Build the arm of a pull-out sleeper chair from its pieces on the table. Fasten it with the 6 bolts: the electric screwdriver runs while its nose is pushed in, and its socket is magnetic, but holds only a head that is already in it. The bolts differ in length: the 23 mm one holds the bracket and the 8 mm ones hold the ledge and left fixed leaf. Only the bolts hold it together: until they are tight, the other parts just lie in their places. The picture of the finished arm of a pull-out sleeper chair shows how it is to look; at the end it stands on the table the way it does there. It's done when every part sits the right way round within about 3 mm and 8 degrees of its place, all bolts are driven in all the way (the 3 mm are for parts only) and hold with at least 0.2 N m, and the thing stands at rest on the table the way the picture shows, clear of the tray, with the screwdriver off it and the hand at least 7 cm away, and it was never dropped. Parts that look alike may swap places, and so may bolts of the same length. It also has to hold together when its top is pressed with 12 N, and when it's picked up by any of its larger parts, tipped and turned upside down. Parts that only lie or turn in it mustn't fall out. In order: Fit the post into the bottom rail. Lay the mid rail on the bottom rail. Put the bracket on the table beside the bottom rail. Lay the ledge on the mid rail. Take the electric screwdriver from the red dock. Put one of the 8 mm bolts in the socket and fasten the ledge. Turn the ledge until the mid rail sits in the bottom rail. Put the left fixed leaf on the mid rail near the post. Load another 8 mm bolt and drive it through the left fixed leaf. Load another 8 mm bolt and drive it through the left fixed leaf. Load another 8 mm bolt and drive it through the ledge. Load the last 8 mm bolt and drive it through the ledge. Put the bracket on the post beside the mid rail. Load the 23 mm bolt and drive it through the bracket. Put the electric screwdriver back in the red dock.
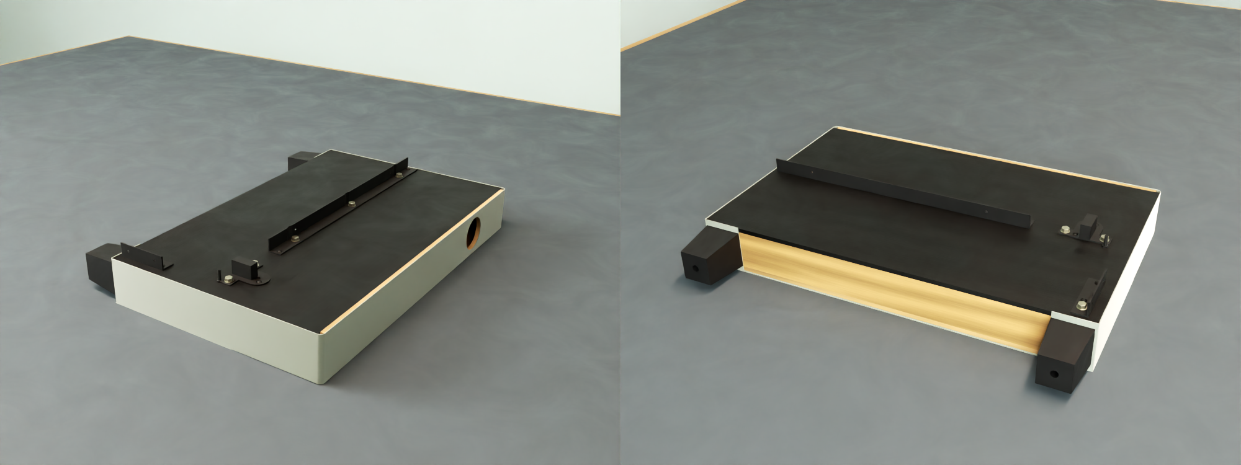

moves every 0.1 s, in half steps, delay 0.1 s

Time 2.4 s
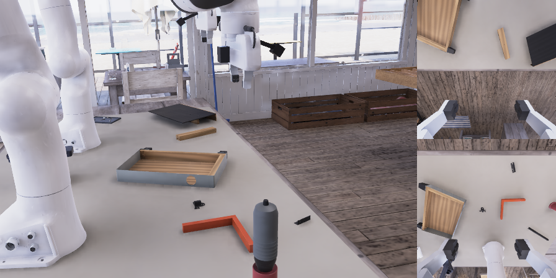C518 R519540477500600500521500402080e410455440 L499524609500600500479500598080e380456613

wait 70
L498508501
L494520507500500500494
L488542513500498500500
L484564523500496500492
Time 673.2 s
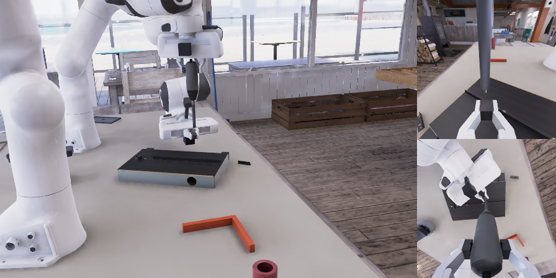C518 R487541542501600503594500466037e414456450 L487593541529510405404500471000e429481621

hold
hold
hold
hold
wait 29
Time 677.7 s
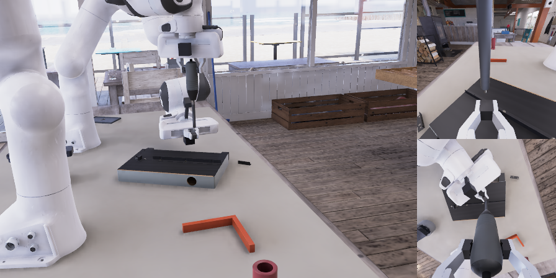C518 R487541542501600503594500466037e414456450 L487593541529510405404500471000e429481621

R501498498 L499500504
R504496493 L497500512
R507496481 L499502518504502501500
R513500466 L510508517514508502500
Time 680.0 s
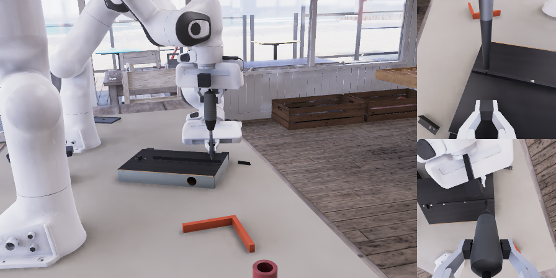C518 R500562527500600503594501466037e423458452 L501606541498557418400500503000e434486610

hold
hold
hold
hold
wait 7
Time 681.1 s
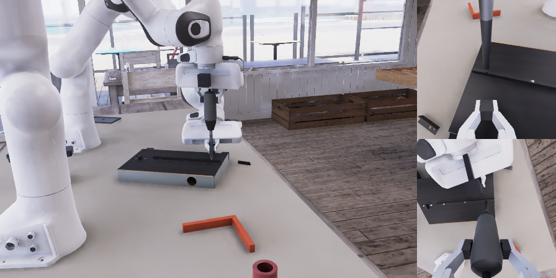C518 R500562527500600503594501466037e423458452 L501606541498557418400500503000e434486610

R501500498 L500502500
R501502498 L499506502
R501504498 L499508502
R500504500 L500508500
R500504500 L500506500
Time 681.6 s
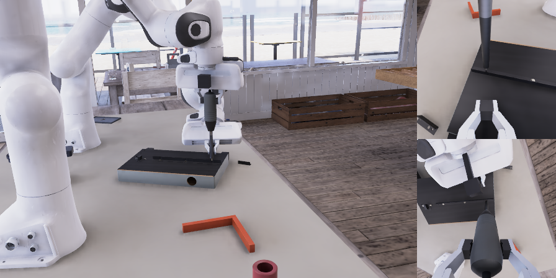C518 R501562527500600503594501466037e423458453 L501607541498557418400500503000e435487610

R500504500 L500506500
R500502500 L500504500
L500504500
L500504500
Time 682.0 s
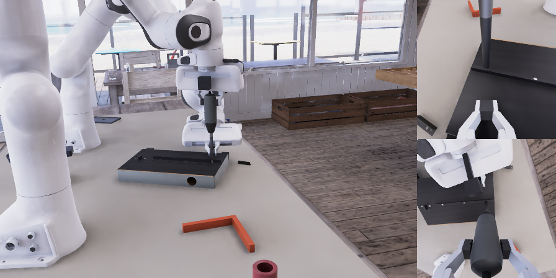C518 R501564527500600503594501466037e424458453 L501609541498557418400500503000e435487610

L500506500
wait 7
R500500500 L498504499
R500502500
R500502500
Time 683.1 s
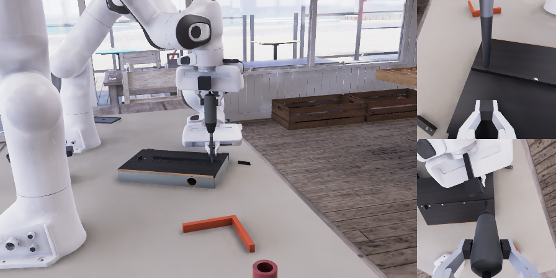C518 R501564527501600503594500466037e424458453 L501609541498557418400500503000e435488610

R500502500
R500502500
hold
R500500500
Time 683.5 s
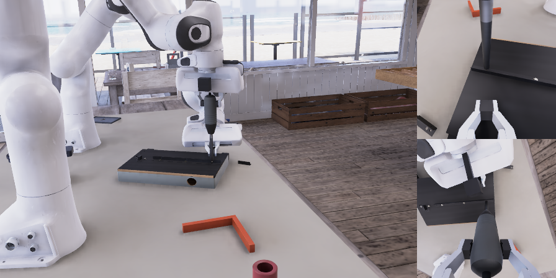C518 R501565527500600503594501466037e424458453 L501609541498557418400500503000e435488610

R500502500
hold
R500502500
R500502500
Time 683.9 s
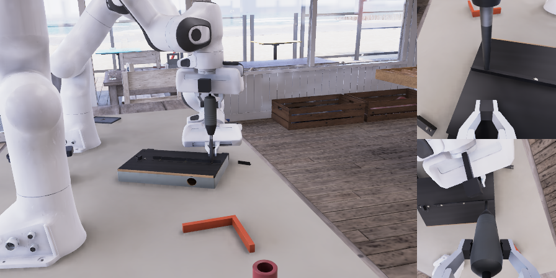C518 R501565527500600503594501466037e424458453 L501609541498557418400500503000e435488610

hold
R500500500
R500502500
hold
R500498500 L500500500
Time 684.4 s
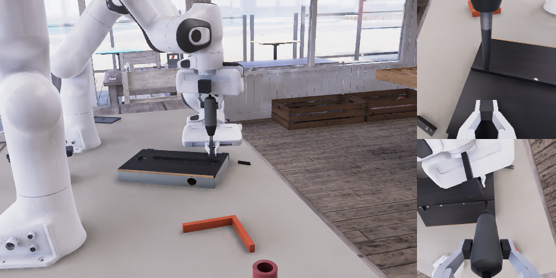C518 R501566527500600503594501466037e425458454 L501609541498557418400500503000e435488610

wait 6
R500500500
R500502500 L500504500
R500506500
R500508500
R498508499
R498508499
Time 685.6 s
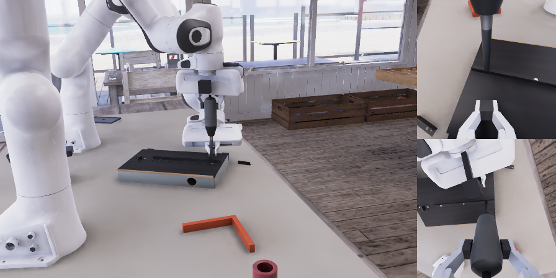C518 R501566527500600503594501466037e425458454 L501609541498557418400500503000e435488610

R499508498
R501508498
hold
hold
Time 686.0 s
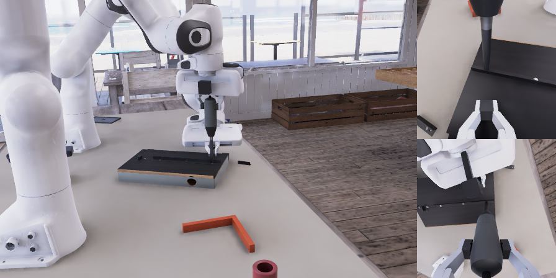C518 R501567527500600503594501466037e425458454 L501609541498557418400500503000e435488610

R498508499
hold
hold
hold
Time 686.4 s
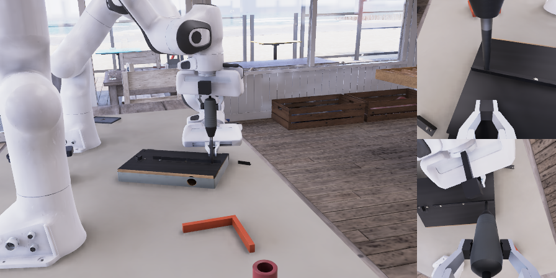C518 R501567527500600503594501466037e425458454 L501609541498557418400500503000e435488610

hold
hold
hold
hold
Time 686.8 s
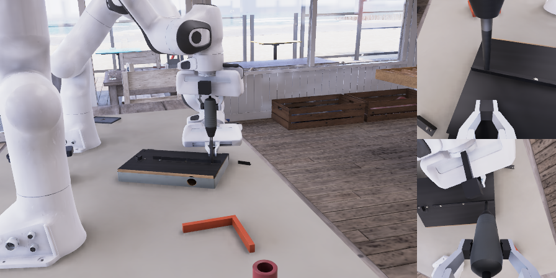C518 R501567527500600503594501466037e425458454 L501609541498557418400500503000e435488610

R501508498
hold
hold
hold
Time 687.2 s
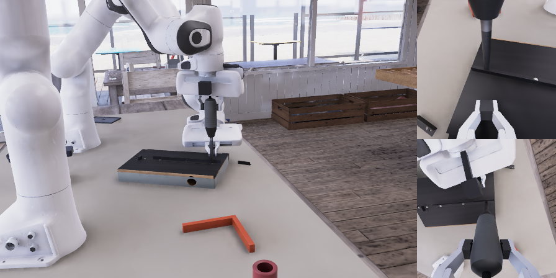C518 R501567527500600503594501466037e425459454 L501609541498557418400500503000e435488610

R498508499
hold
hold
hold
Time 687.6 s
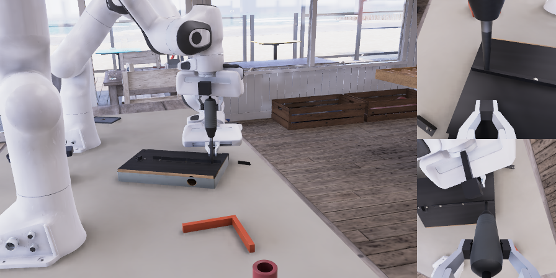C518 R501567527500600503594501466037e425459454 L501609541498557418400500503000e435488610

hold
hold
hold
hold
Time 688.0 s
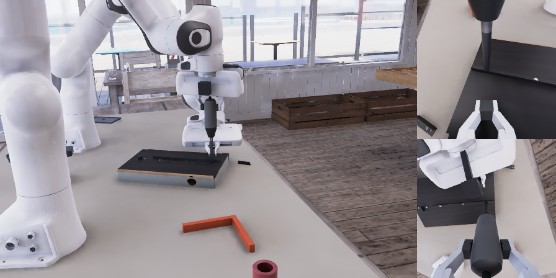C518 R501567527500600503594501466037e425459454 L501609541498557418400500503000e435488610

hold
hold
hold
R499506498
